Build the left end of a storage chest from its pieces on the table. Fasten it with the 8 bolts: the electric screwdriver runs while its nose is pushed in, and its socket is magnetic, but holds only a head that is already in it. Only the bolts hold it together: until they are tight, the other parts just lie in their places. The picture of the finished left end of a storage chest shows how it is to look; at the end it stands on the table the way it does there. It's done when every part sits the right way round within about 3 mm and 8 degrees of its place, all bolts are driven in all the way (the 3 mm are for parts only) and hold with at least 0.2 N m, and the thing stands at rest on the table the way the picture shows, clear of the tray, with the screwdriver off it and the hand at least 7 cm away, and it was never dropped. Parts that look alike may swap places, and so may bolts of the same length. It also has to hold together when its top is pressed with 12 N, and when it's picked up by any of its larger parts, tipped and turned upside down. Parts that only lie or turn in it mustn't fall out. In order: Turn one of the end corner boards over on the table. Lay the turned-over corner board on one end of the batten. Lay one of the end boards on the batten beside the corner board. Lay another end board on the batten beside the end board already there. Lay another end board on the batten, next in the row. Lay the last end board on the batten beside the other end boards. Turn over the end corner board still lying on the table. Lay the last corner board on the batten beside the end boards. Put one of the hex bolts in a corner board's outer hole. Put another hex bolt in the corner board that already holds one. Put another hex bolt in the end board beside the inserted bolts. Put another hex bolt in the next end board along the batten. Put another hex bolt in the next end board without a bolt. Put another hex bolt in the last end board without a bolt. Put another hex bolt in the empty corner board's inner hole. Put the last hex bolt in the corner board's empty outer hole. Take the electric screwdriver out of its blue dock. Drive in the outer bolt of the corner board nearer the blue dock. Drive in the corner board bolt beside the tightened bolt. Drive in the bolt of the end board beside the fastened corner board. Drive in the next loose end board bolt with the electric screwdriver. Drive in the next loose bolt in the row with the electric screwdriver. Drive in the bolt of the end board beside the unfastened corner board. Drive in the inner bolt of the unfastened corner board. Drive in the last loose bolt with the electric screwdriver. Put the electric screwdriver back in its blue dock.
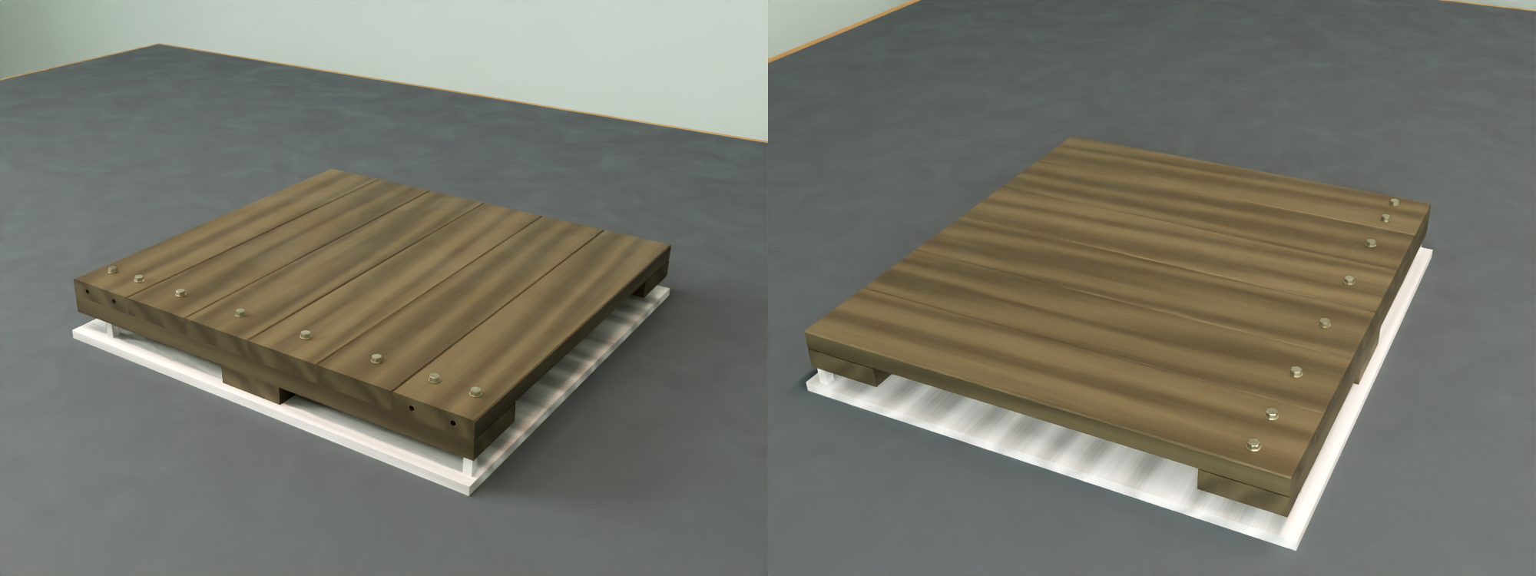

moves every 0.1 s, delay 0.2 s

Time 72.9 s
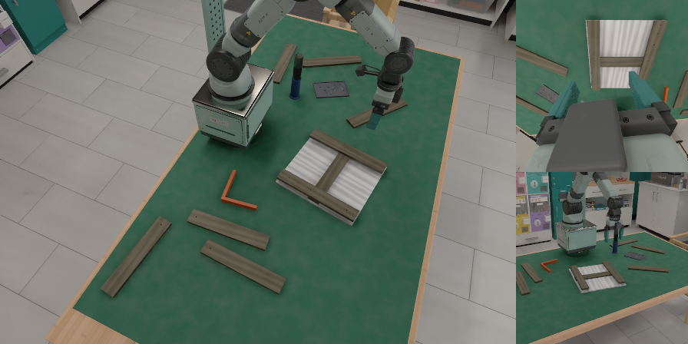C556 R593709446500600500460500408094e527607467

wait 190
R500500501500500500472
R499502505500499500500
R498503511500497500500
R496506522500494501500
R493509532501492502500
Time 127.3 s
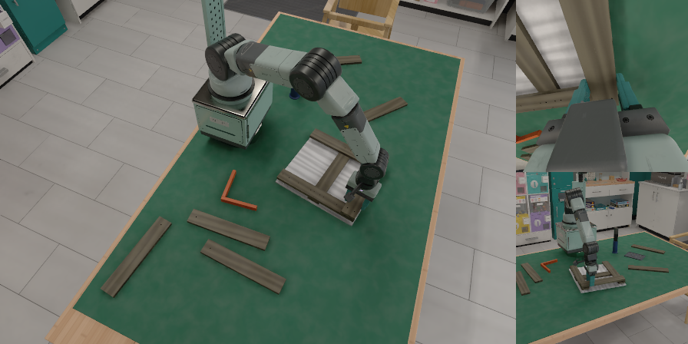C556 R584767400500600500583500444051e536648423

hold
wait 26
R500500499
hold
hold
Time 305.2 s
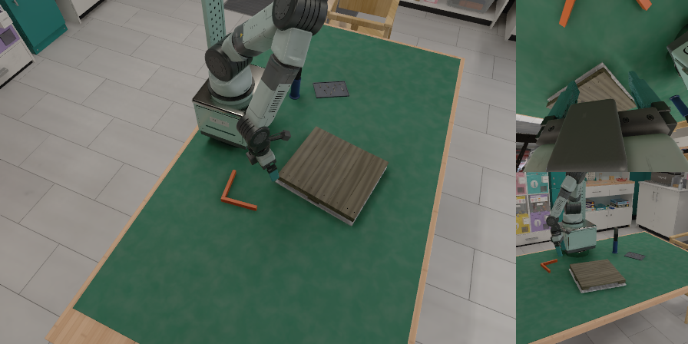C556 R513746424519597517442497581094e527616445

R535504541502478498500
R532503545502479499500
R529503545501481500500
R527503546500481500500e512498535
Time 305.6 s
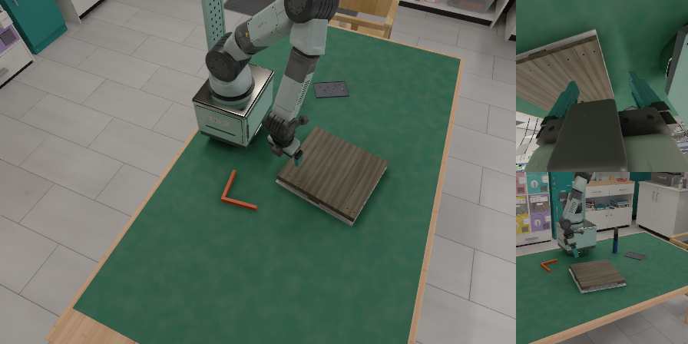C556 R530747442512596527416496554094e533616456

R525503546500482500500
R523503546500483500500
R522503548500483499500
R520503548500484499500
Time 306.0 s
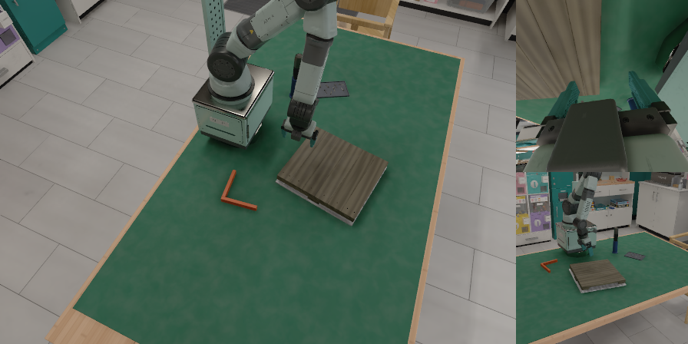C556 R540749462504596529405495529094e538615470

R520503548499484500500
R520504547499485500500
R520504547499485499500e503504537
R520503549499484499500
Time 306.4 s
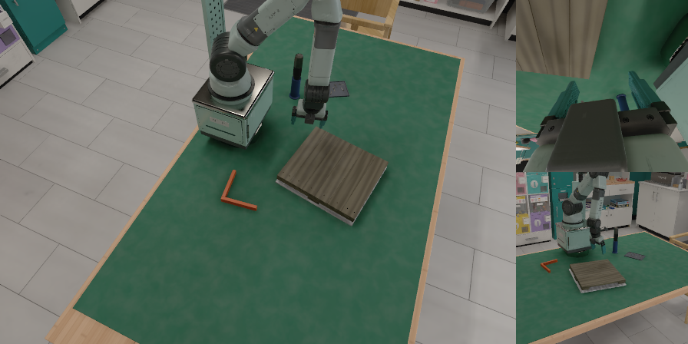C556 R548750480498596528400496509094e539615485

R520502547499485499500
R519502548499485499500
R518502550499485499500
R518502549499486499500
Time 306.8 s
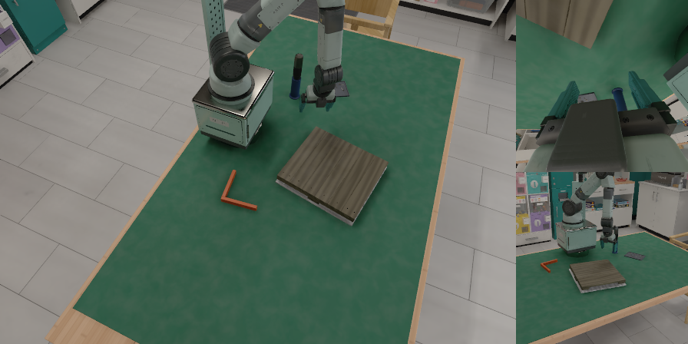C556 R557752503493597525401497483094e540617501

R518502550499486499500
R517502549499486499500e493511539
R517501550499486498500
R516501550498486498500
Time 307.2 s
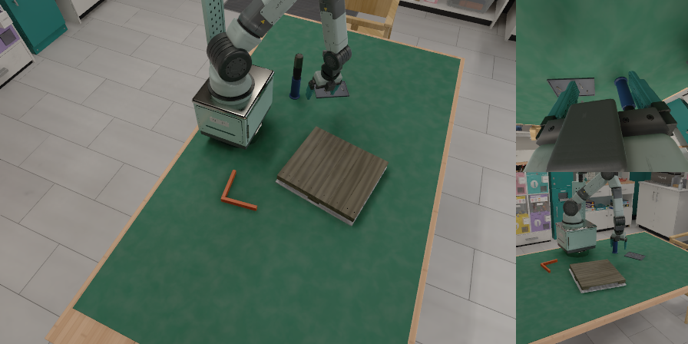C556 R564752521489597522406497466094e537621517

R516501550498486498500
R517502551499486498500
R516502548499487497500
R514501543499489497500
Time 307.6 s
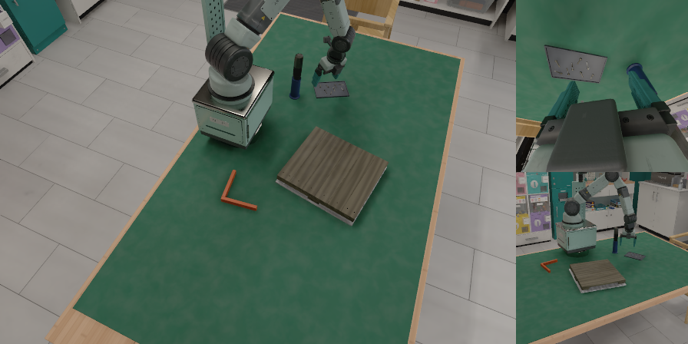C556 R571753543488598516415498447094e534628532

R510500533500491498500
R506500520500494499500
R503500510
hold
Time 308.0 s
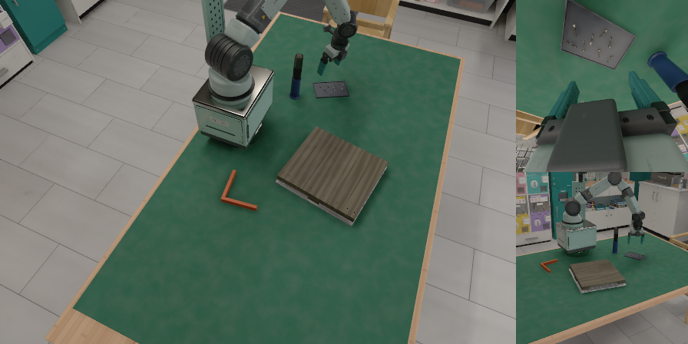C556 R576753560488598513425500434094e532633539

hold
hold
R500500500
hold
hold
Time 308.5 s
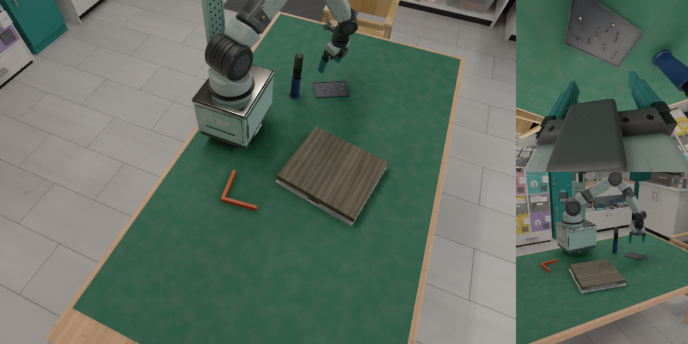C556 R576753561488598513425500434094e532633539

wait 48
R500501499499500499460
R500504497497502497460
R500508494494505495460
R500513490488508491460
R500517484483511488460e467519540
R499520481479513486460
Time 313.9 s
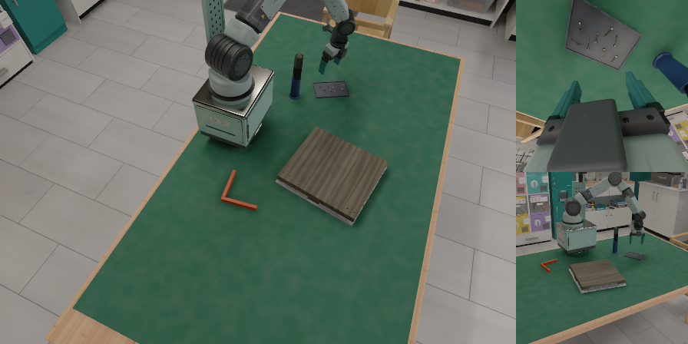C556 R576756559494600507422500437070e528635545

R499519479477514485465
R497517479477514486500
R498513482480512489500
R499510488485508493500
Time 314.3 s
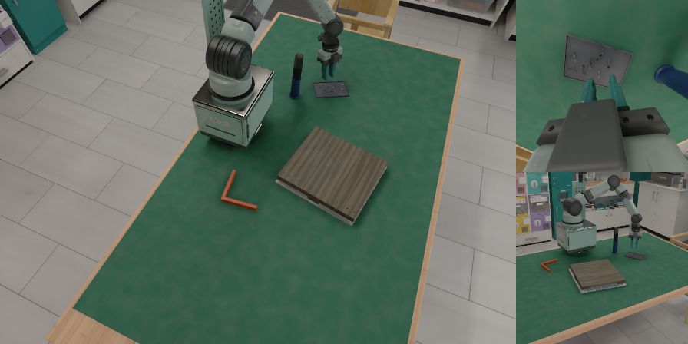C556 R576764550512596476411500454014e510651564

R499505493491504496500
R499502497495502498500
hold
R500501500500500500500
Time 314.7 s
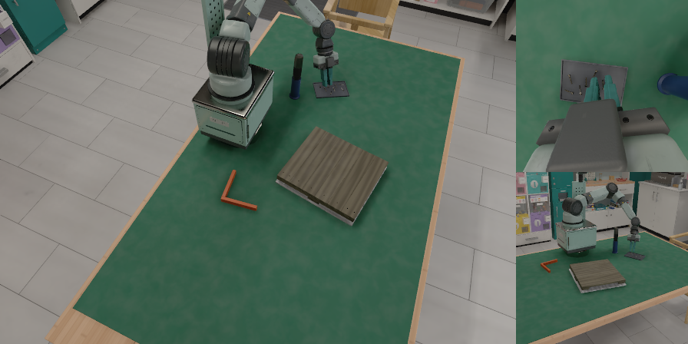C556 R575767546517588457407500464013e503663570

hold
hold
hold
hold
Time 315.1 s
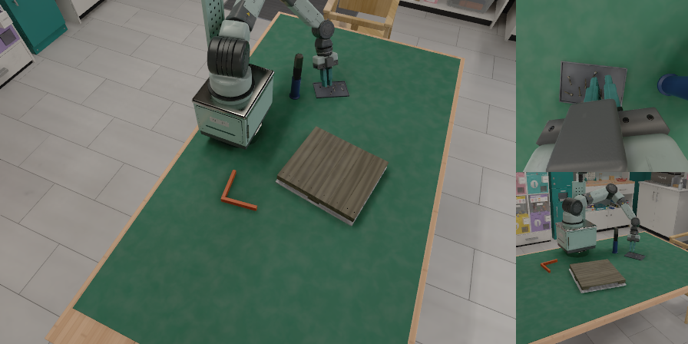C556 R575767546517588457407500464013e503663571

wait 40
R500498500
R500494500
R500488501501500500500
R501479504504498502500
R501475508509494504540
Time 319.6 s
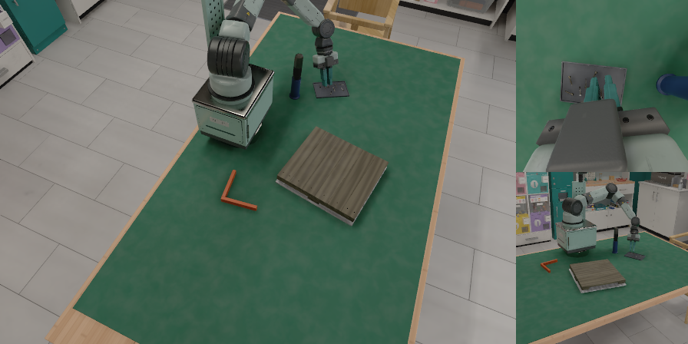C556 R575765546517589457407500464013e502661570

R502481513516490508540
R502489518521488511540
R502493520522487513540
R502493521522486514540
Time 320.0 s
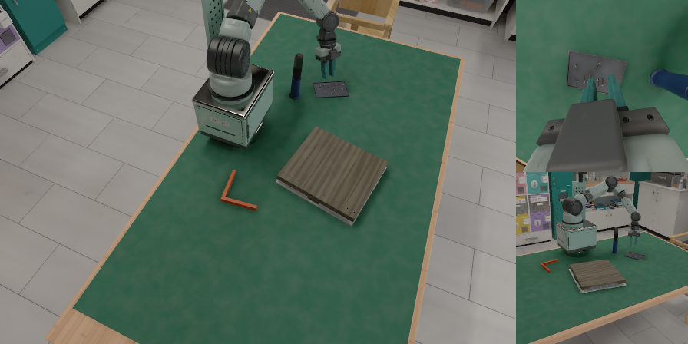C556 R576757551511597478412500452039e511643560

R501493520520487514540
R501494516517489512527
R501496511512492509500
R500498506507496506500
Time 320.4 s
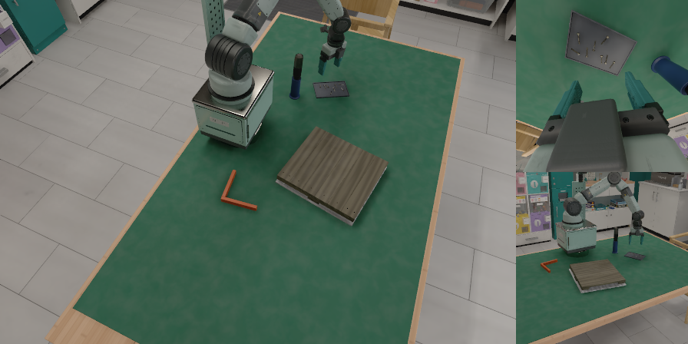C556 R577754560492599509424500435094e528634544

R499500503503498503500
hold
hold
R500500500
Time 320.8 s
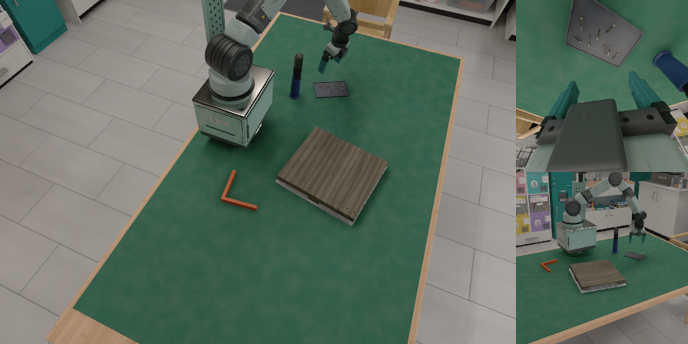C556 R576754561488598513426500433094e531634540

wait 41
R500500500500500500460
R501500499500498500460
R501501497500494500460
R503503494499487499500
R505505492498480497460
R507506490497474496460
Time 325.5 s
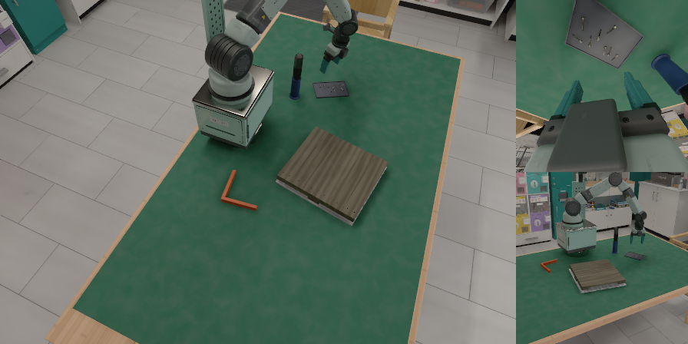C556 R577754559488599510435500424057e532634540

R508507489497470495463
R507507488498468494500e503503499
R506507489499468494500
R505508489499468493500
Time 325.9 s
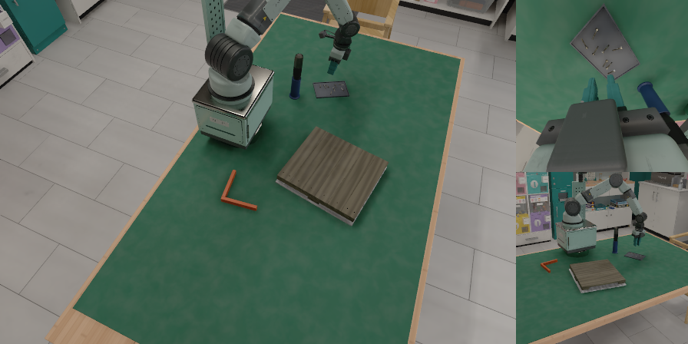C556 R580757554493600503474501403013e534636539

R505508489499469492500
R504507491500469492500
R504507491501469492500
R503507491503469491500
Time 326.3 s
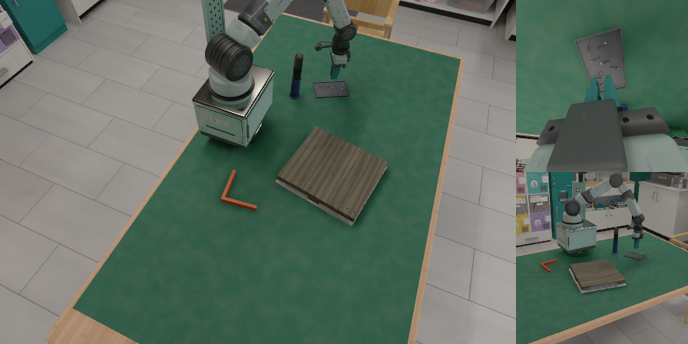C556 R582761550504600501521501402013e536635536

R503507492504470491500
R502507493505470491500
R500507494507470491500
R499507494509470490500
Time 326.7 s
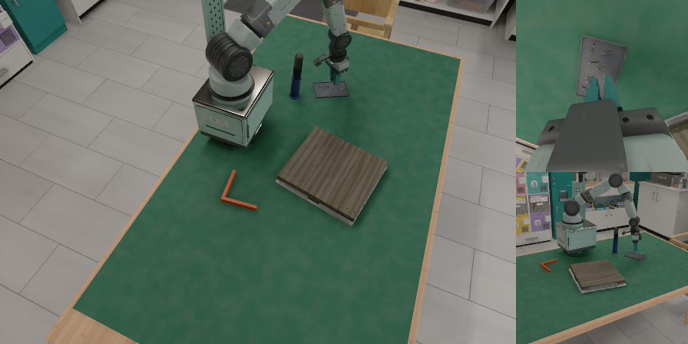C556 R583764547513599510557501418013e543633525

R498506496511471491500
R497505497512472492500
R496505497512474493500
R496504498510480495500
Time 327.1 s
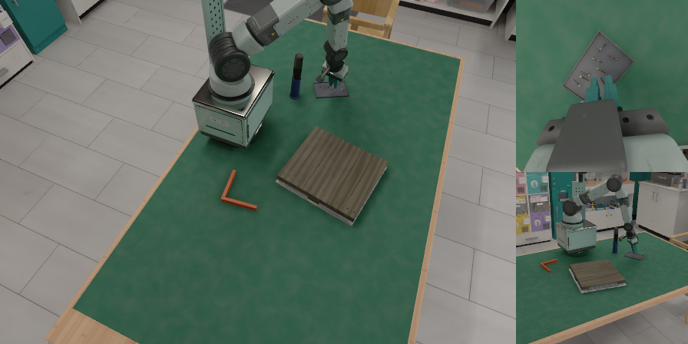C556 R582766545517593534589500454013e554636501

R496502498508487497500
R498501499504493499500
R499501499502497500500
hold
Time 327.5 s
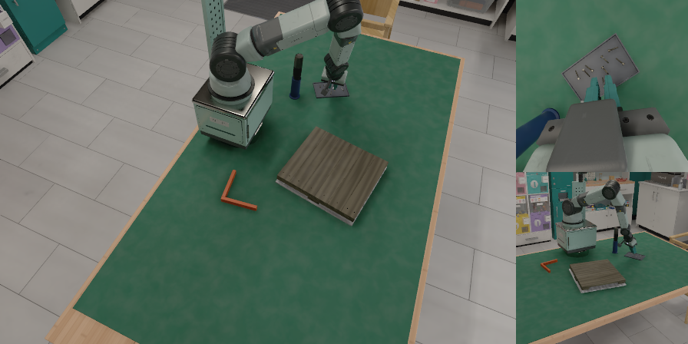C556 R581767545514588544595500469013e559642484

hold
R500500500
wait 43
R500501500502500499500
R500503500506500498500
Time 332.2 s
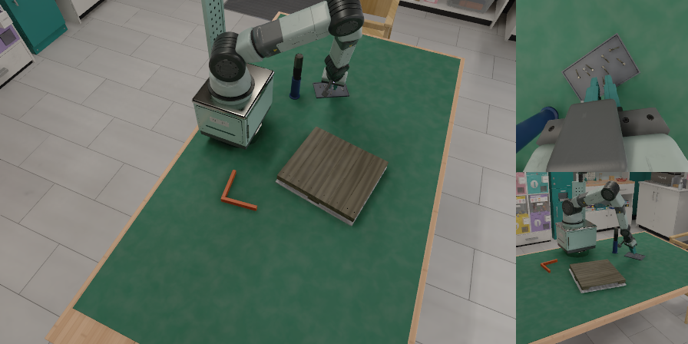C556 R581767544514588545595500470013e560643483

R500505499510500497500
R499506500513500496500
R499507501516500495500
R500506501516500495500
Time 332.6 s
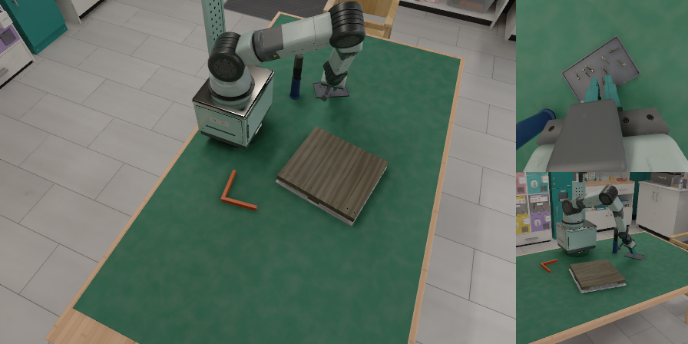C556 R581769544518579558595500470013e562651471

R501505500514500495500
R501504500510500496500
R500504499507500498500
R500504500504500499500
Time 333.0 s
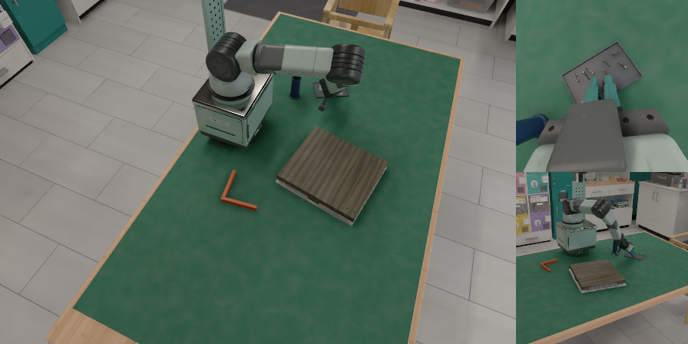C556 R581771545523566571595499470013e562669452

R500505499
R500505500
hold
hold
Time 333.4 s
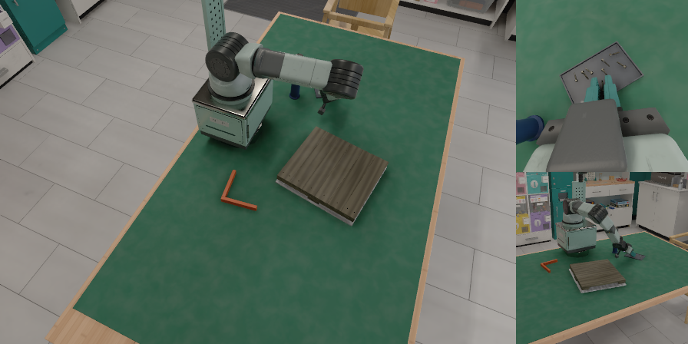C556 R581773544523565573595500470013e561674448

R500501500
R500501500501500500487
hold
hold
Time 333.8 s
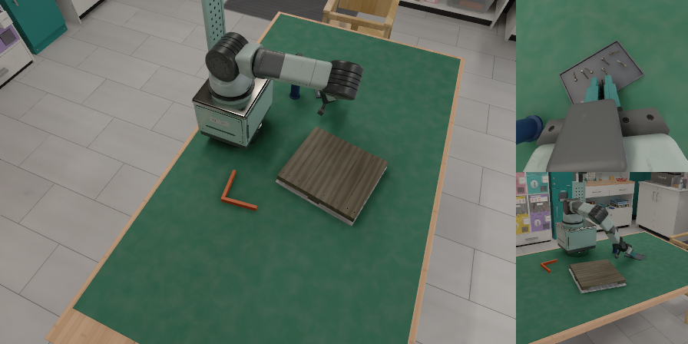C556 R581774545523564573595500470009e561675448

hold
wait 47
R500496500
R500490500
R500480495498500500500
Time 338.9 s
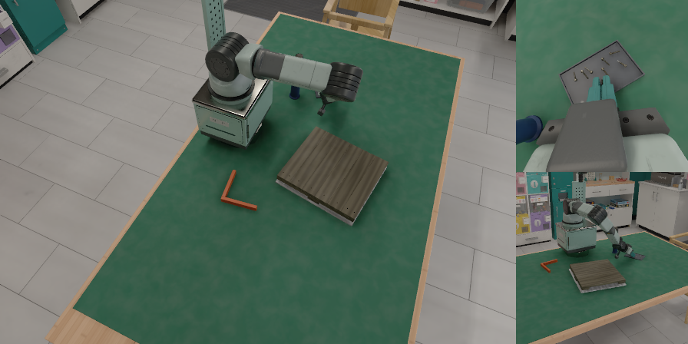C556 R581773544523564573595500470006e561675448

R500472488496499501500
R502474474494498502500
R503482460491497503500
R503489451488497504500
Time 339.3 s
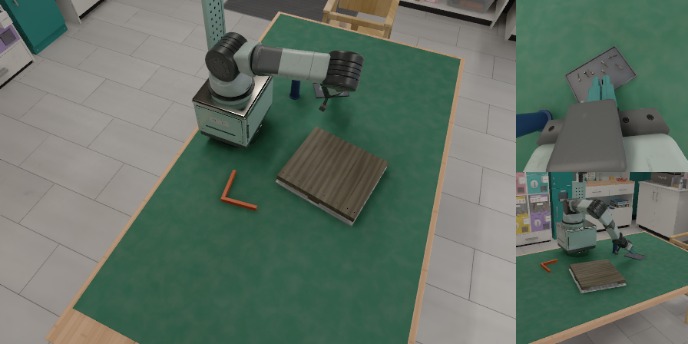C556 R581763539522568570596499471006e557661446

R503493448487497504500
R502496447487497504500
R501497446487497503500
R500497447487497503500
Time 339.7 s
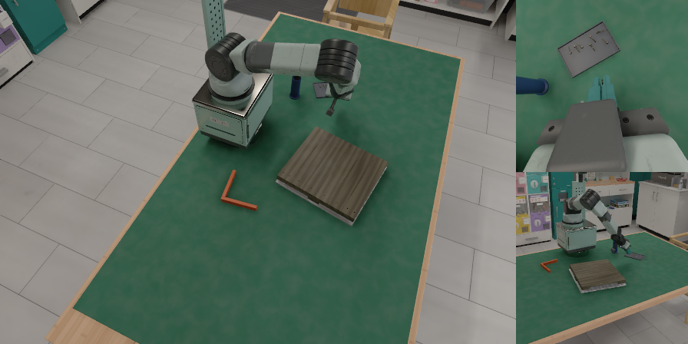C556 R582759514514582556597500476006e549649438

R500497446486497503500
R501497444486497503500
R503497447487497503500
R502498448487497503500
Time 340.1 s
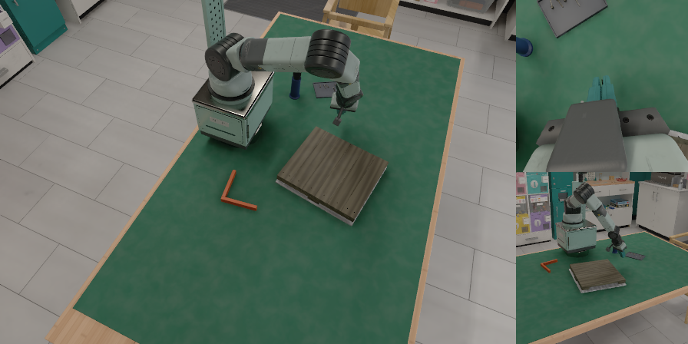C556 R583758494509591541598499480006e542640435

R501498447486496503500e493484506
R500498448486497502500
R501497447486497502500
R501498445486497502500
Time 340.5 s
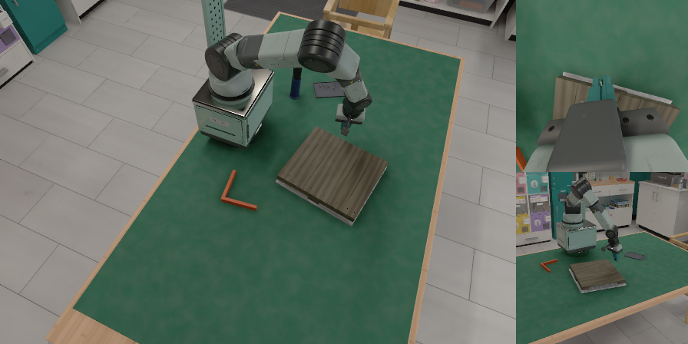C556 R583757472504597523599500485006e538634436

R501499446486497502500
R500499445486497501500
R500499445486496501500
R500499447486497501500
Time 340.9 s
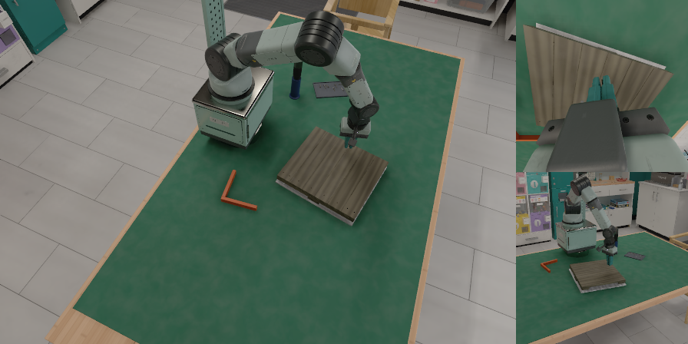C556 R583757448501600504599500489006e537631437

R500499448486497501500
R500498448486497501500
R499498447486497501500
R498499446486497501500e504504500
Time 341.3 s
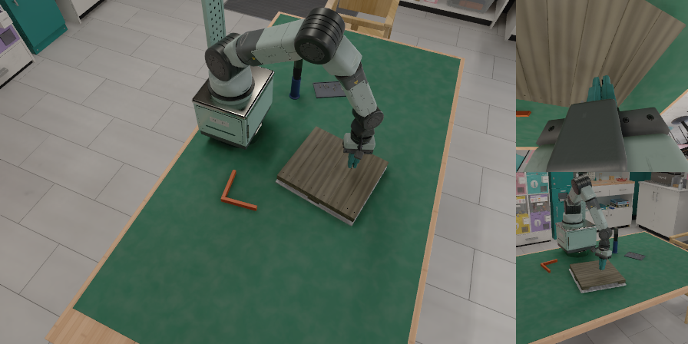C556 R583756426500599484600499494006e537631438

R498500447486497501500
R498502449487497500500
R498505455488497500500
R498508469492498500500
